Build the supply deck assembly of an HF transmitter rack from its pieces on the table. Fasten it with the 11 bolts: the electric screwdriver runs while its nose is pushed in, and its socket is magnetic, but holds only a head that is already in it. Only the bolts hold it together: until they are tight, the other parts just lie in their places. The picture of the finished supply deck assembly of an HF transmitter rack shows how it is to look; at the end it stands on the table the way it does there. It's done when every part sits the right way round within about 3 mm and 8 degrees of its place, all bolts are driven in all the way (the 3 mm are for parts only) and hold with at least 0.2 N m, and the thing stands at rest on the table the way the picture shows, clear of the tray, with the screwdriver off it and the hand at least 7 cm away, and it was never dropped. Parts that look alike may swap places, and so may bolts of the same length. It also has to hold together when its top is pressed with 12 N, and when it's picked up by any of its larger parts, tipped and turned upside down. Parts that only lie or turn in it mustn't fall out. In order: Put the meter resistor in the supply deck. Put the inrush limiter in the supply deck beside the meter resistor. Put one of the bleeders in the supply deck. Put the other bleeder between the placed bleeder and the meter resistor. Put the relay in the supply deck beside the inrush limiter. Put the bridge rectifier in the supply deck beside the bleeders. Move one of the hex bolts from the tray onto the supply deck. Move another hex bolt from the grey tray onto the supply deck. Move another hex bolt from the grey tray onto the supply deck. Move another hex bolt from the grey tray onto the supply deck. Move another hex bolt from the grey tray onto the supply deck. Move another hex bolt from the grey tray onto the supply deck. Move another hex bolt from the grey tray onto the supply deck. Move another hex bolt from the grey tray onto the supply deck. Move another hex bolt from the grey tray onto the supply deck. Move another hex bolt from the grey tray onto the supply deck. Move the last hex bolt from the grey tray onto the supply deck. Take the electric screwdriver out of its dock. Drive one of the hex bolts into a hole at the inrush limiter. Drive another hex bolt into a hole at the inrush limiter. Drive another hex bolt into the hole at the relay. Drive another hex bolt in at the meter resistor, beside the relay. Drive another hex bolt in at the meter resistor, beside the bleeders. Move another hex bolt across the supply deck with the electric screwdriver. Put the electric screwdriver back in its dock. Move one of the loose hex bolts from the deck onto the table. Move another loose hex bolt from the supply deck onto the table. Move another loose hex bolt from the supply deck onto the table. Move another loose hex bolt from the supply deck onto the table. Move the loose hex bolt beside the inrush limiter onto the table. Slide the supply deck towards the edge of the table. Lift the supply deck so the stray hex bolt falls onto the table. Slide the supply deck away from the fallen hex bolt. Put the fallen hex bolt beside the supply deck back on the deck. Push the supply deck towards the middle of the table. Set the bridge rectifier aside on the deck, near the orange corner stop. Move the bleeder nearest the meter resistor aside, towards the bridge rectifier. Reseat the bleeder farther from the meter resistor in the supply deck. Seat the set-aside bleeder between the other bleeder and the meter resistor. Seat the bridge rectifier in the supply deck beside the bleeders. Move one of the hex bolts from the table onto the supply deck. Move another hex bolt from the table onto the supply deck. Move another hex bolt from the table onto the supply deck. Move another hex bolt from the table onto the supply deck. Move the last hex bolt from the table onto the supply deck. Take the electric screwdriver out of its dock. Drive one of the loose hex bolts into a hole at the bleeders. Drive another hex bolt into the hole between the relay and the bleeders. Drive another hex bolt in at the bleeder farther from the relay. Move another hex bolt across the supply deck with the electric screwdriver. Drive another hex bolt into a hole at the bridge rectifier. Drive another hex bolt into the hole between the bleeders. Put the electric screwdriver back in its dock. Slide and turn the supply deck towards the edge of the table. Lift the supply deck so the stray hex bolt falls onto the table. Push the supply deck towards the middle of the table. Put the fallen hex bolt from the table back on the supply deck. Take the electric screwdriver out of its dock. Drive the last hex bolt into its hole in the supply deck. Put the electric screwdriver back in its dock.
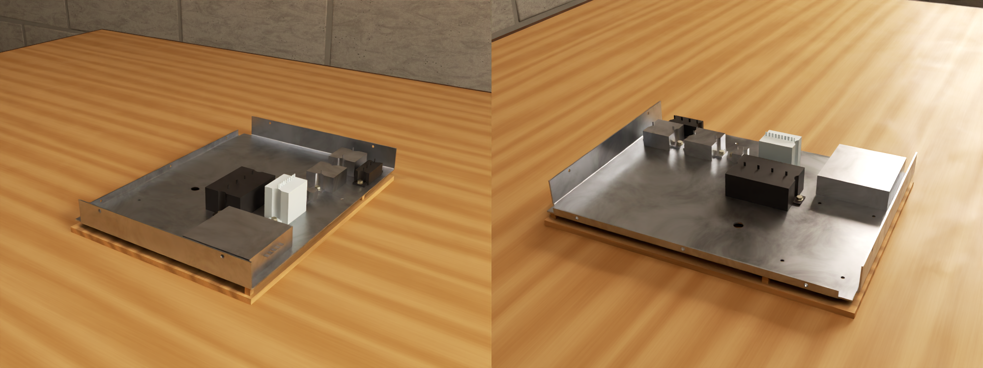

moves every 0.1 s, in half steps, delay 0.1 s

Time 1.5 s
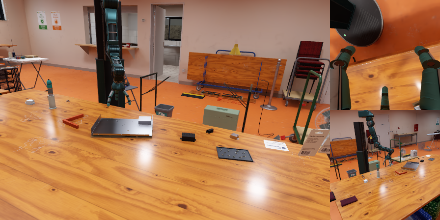C520 R423617601500600500535500406148t500416653i573542653m427542653e408532641

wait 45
R500498497
R505496491
R510492481
R514488470
R517484458
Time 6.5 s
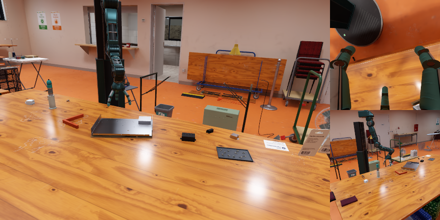C520 R424616599500600500535500406148t500416653i573542653m427542653e409532639

R519480445
R520476437
R524476435
R521478438500498500500
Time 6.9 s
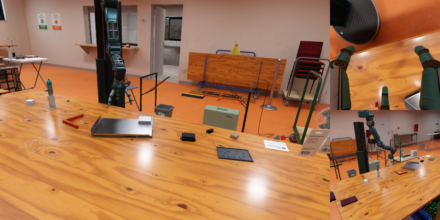C520 R427612588500600500535500406148t500416653i573542653m427542653e413528628

R510482443500492500500
R489484449500484500500t500505500i496498500m504498500
R467486460502476499500t500510500i491495500m509495500
R441488476502468499500t500511500i490494500m510494500
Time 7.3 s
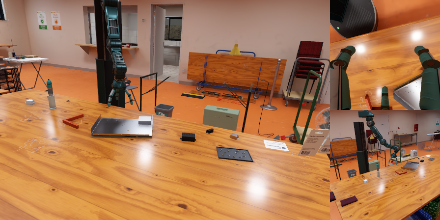C520 R429608576500600501540501409148t500417653i572541653m428541653e417521615

R418492492502462499500t500509500i491495500m509495500
R404496510500460500500t500506500i491495500m509495500
R400498523497466500500t500505500i491495500m509495500
R402500535496472501500t500505500i491495500m509495500
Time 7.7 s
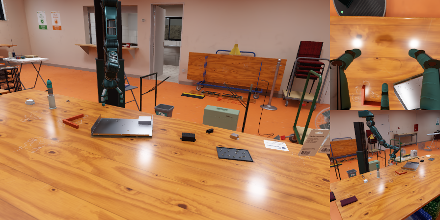C520 R414606574501600502563501422121t500430653i559534653m441534653e410524619

R402500542496480501500t500507500i491495500m509495500
R405498545497486503500t500508500i490495500m510495500
R407498548497492503500t500508500i490494500m510494500
R407500548500496503500t500508500i490494499m510494499
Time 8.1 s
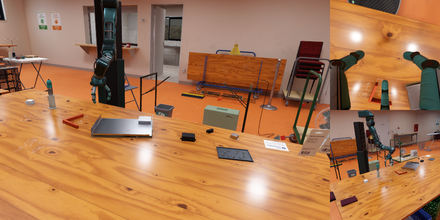C520 R393606582502600500574499433098t500439653i548528653m452528653e402531634

R406502550503498503500t500508500i490494494m510494494
R405504548503498503500t500508500i490494489m510494489
R409506550501498502500t500509500i489494486m511494486
R412506550501496502500t500512493i490494490m510494490
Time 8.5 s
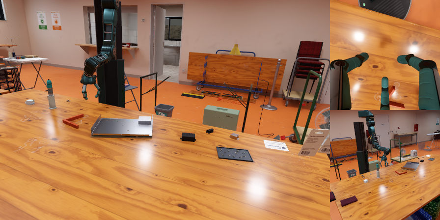C520 R373606592501600501576500435070t500449653i534520647m466520647e398533644

R410502549500494503500t500512489i492496495m508496495
R409500547500494503500t500511486i498499498m502499498
R409500547498494501500t500512490i498499499m502499499
R411500546497492503500t500509495
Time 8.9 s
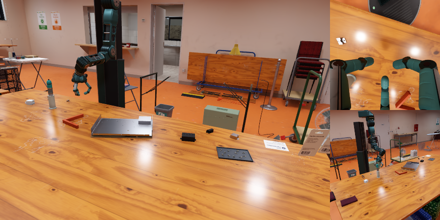C520 R354606603501600501578500438044t500464642i524514637m476514637e396534649

R411498543498494504500t500503502i494497497m506497497
R415498539500496503500t500502502i487493493m513493493
R424500534501496502500t500509496i482489488m518489488
R439502527t500501498i504502503m496502503
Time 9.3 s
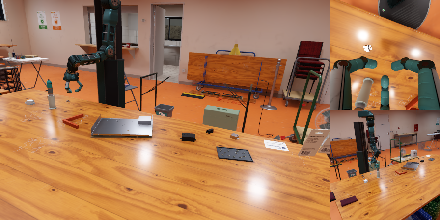C520 R336606612501600500581500441030t500472639i518511634m482511634e393534650

R457500517t500499499i511506507m489506507
R475500510i512507507m488507507
hold
hold
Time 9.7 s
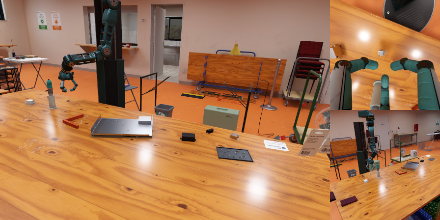C520 R326606617500600501582500442033t500474637i521512636m479512636e389533649

hold
hold
hold
hold
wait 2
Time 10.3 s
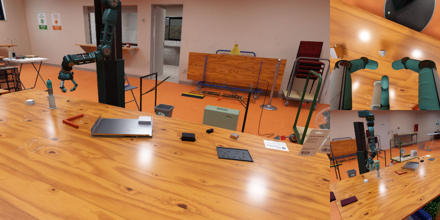C520 R326606617500600501582500442035t500474637i522513636m478513636e389533649

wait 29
R498506501500498500500
R495524504500492500500
R492544506500488500500
R489552506500488500500
R490546503498490501500
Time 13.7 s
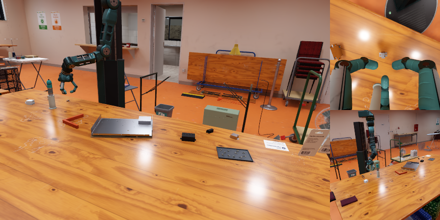C520 R325611618500600501584500446035t500474637i522513636m478513636e388533648

R493528501498494501500
hold
hold
hold
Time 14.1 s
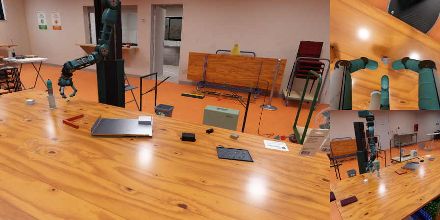C520 R323618618500600500587500450035t500474637i522513636m478513636e385532647

hold
hold
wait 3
R500502500
R500506500500502500500
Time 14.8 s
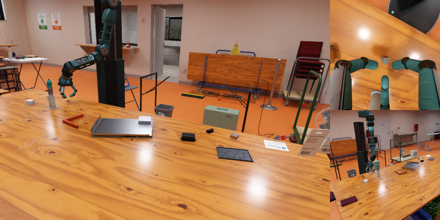C520 R323618618500600500587500450035t500474637i522513636m478513636e386532647

R499510498500504500500
R499516498500506500500
R500520500500508500500
R503524500500508500500
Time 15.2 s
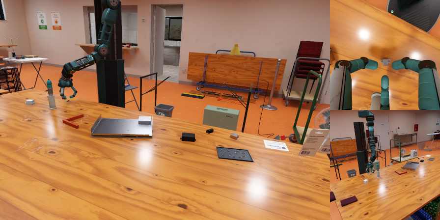C520 R323620618500600500585500447035t500474637i522513636m478513636e384532646

R502524499500506500500
R500520500500504500500
R501514502500504500500
R500508500t500503499i499499500m501499500
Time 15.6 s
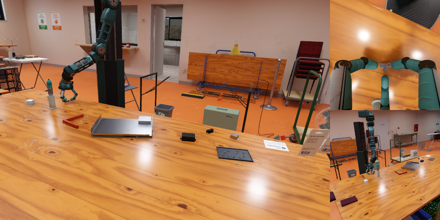C520 R324625618500600500583500444035t500474637i522513636m478513636e381531643

Rt500506499i496498500m504498500
R499502498500498500500t500505500
R500500500500496500500t500504500i496498500m504498500
Rt500504500i496498500m504498500
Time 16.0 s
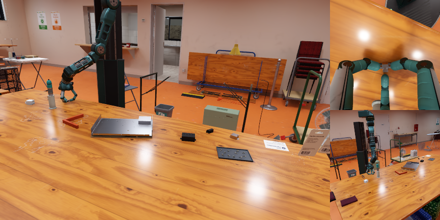C520 R323626618500600500583500444027t500479636i519511636m481511636e380530642

R500500500500498500500t500503500i496498500m504498500
R500500500500498500500t500503500i496498500m504498500
R500500500500496500500t500503500i496498500m504498500
R500500500t500504500i496498500m504498500
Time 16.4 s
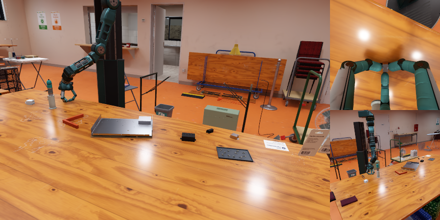C520 R323626618500600500584500446017t500483636i515509636m485509636e380530642

R498500501500498500500t500504500i496498500m504497500
R498500501500498500500t500504500i496497500m504497500
R500500500t500504500i495497500m504497500
Rt500499500i500500499m504497500
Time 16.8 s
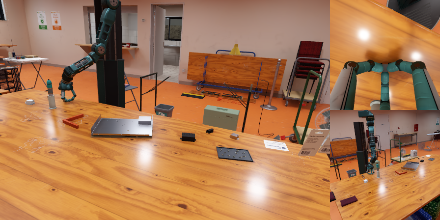C520 R323626618500600500585500447008t500488637i511506637m490506637e380530643

Rt500501499i498499498m501500499
Rt500503497i496497496m503498497
Rt500506497i493496496m505497496
Rt500506497i492495495m506496495
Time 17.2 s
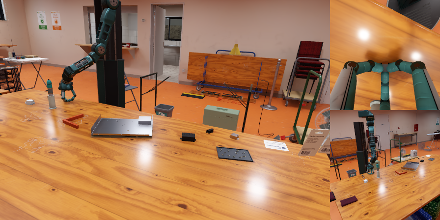C520 R323626618500600500585500447007t500488636i511506637m491505636e380530643

hold
Rt500506496
hold
hold
hold
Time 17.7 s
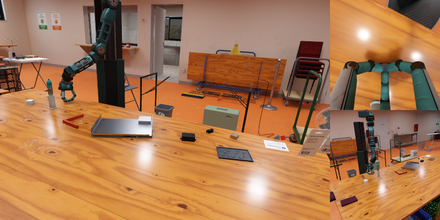C520 R323626618500600500585500447006t500488637i511506637m492505636e380530643

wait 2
Rm505497496
hold
Ri492495494
Ri492495494
Ri492494494
Ri492494494
Ri492494494
Ri493494494
Ri493494494
Ri493494494
R500498500i493494495
R500492500i493494495
R501486502i493494495
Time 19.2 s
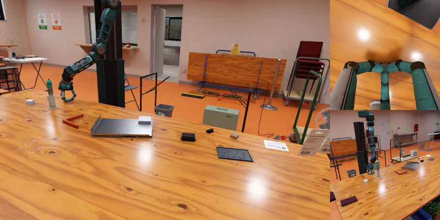C520 R323626618500600500585500447006t500488637i511506637m492505636e381530643

R501478502i493494495
R501468502i493494495
R501458502i493494495
R502448499i493494495
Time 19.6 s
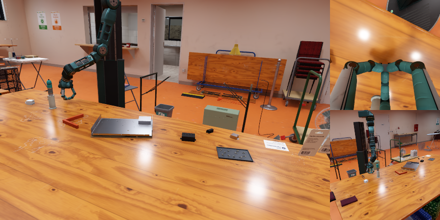C520 R323621618500600500585500447006t500488637i511506637m492505636e384532645

R502444496500506500500i493494495
R504450492500516500500i493494495
R505460488500528500500i493494495m505497497
R510472481500542500500i493494494
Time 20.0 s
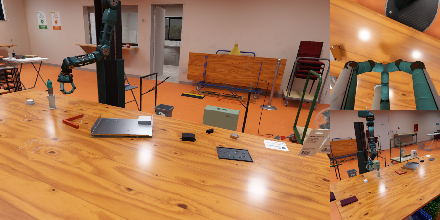C520 R324610618500600500582500443006t500488637i511506637m492505636e387533648

R515480474500554497500i493494494
R517488473500564497500i493494494
R515492472500568500500i493494494
R515496472500570500500i493493494
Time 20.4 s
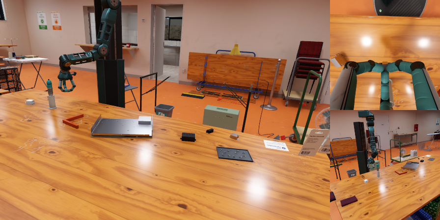C520 R327605613500600500555500417006t500488637i511506637m492505636e383531642

R516500469499570498500i493493494
R516502469497570500500i493493494
R516502469496570501500i493493494
R513504469494570499500i493493495m504497497
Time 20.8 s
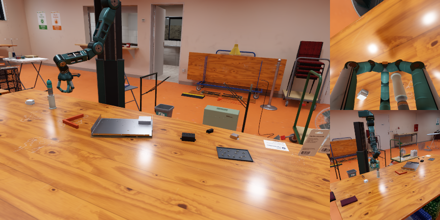C520 R330605607499600499507499400006t500488637i511506637m492505636e376527634

R511504470493570501500i493493495
R511502473493570501500i493493494
R514502476494570502500i493493494
R515502477494570502500i493493494
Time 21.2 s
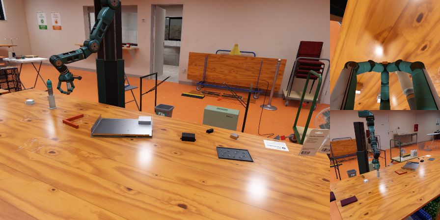C520 R333606600496600496457495410006t500488637i511506637m492505636e372524630

R519502482494570499500i493493494
R525498487496570498500i493493494
R532496492499570496500i493493494
R541496500499570493500i493493494
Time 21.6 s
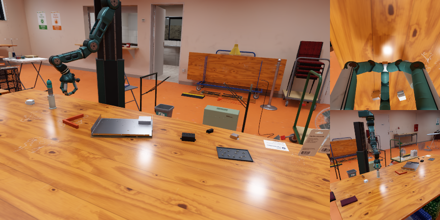C520 R337606596493600495419492442006t500488637i511506637m492505636e371524631

R549498506501570492500i493493494
R563504513501568492500i493493494m504498497
R570506515501566492500i493493494
R567506517501558494500i493493494
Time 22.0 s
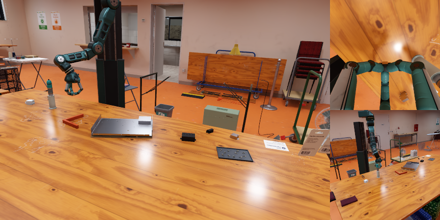C520 R348606596497600499401497489006t500488637i511506637m492505636e378529638

R558502517502548496500i493493494
R544502515500534497500i493493494
R529502510499520498500i493493494
R514502504500510500500i493493494
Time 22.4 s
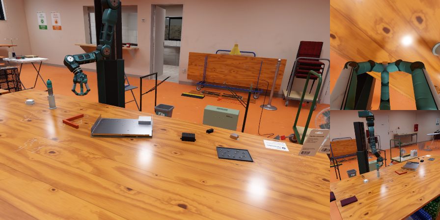C520 R360607600500600500403500525006t500488637i511506637m492505636e389533648

Ri493493494
Ri493493494
Ri493493494
Ri493493494
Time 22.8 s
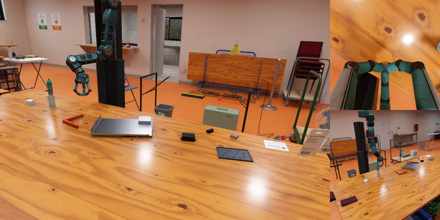C520 R362607600500600500404500529006t500488637i511506637m492505636e391533650

Ri493493494m503498498
Ri493493494 B501500502
R504500499500498500500i493493494 B502500509
R512500495500496500500i493493494 B505500521
R521500491500492500500i493493494 B508500534
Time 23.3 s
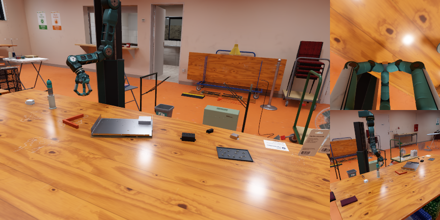C520 R364607599500600500404500526006t500488637i511506637m492505636e391533649

R528500490500490500500i493493494 B511500545
R531502490500488500500i493493494 B513501555
R529500491500490500500i493493494 B515501563
R526500494500492500500i493493494 B517501570
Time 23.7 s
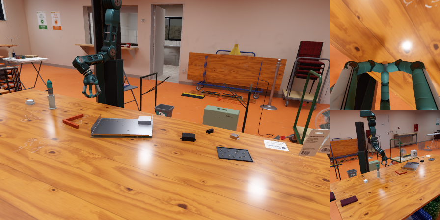C520 R383607590500600500400500505006t500488637i511506637m492505636e398534646

R522500498499494498500i493493494 B518501574
R517500499499494498500i493492494 B519501579
R513500500500494500500i493492494 B519502580
R508500501i494492494 B519502581
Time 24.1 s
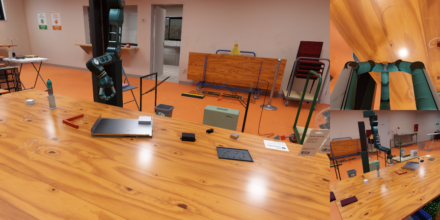C520 R410607583500600500402500479006t500488637i511506637m492505636e409534641

Ri494492494 B519502578
R498498501i494492494 B518501573
R494498499500502500500i494492494 B517501568
R489500499500504500500i494492494 B515501562
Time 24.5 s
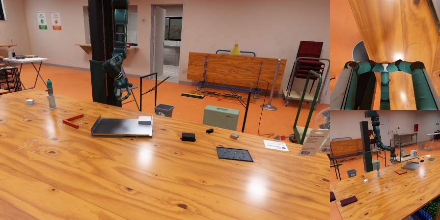C520 R435607582500600500410500457006t500488637i511506637m492505636e421534638

R485500497499506498500i494492494 B512501553
R481500493499508498500i494492494 B510501542
R477498491500508500500i494492494m503498498 B508501531
R473500489500510500500i494492494 B505501520
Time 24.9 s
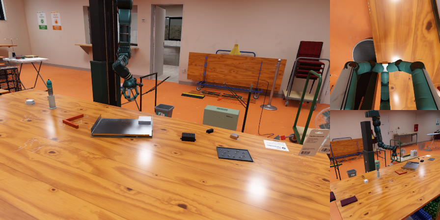C520 R448607583500600500415500448006t500488637i511506637m492505636e429534638

R471500487500510500500i494492494 B503500508
R471500487500510500500i494492494 B508500502
R477498491500508500500i494492494 B520500500
R491500495i494492494 B535500500
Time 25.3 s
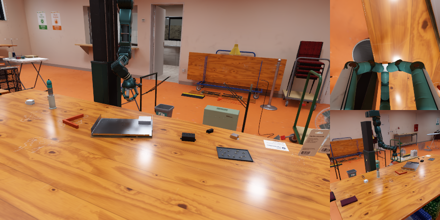C520 R446607581501600500412501452006t500488637i511506637m492505636e431533636

R503502495500502503500i494492494 B548500499
R508504494i494492494 B556500500
Ri494492494 B561500500
Ri494492494 B561500501
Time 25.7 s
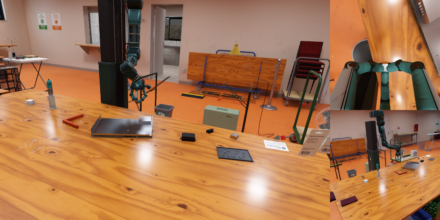C520 R464607571500600500412500453006t500488637i511506637m492505636e447533628

Ri494492494 B558500501
R497498503i494492494 B549500501
Ri494492494 B538500501
Ri494492494 B525500501
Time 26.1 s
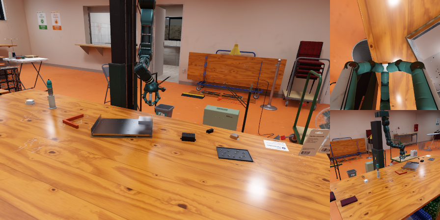C520 R485607562500600500412500452006t500488637i511506637m492505636e469533618

Ri494492494 B511500499
R491498502i494492494 B503500494
R484498500500504497500i494492494 B504500486
R481498495500506500500i494492494 B509500476
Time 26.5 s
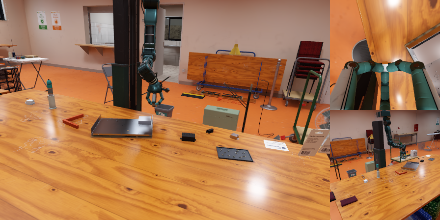C520 R488607559500600500411500454006t500488637i511506637m492505636e475533615

R482502491500508500500i494492494 B513500465
R483502488501510502500i494492494 B517500455
R478502489501510502500i494492494 B520499445
R474500493500508500500i494492494 B523499437
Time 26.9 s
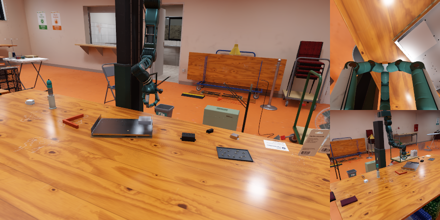C520 R481607553500600500405500469006t500488637i511506637m492505636e476533611

R475500498500508500500i494492494 B525499431
R479498499500508500500i494492494 B527498425
R483500498500506500500i494492494 B529498420
R486500499500506500500i494492494 B530498417
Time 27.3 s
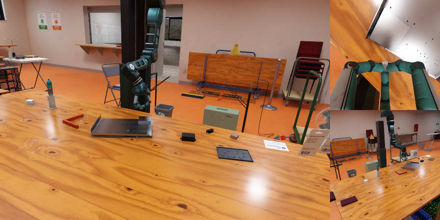C520 R467607545500600500400500495006t500488637i511506637m492505636e478533602

R490502500i494492494 B531498416
R491500502i494492494 B531497414
R494500502500502500500i494492494 B531497416
R497500500i494492494 B530497418
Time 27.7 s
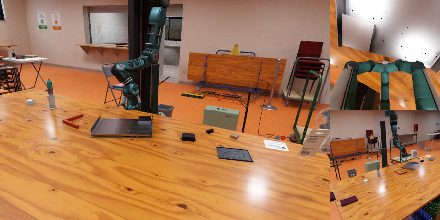C520 R453607539500600500402500522006t500488637i511506637m492505636e479533591

R503500497500498500500i494492494 B529498423
R507500496i494492494 B527498428
R511500494501496502500i494493494 B525498434
R512500493500496500500i494493494 B522498441
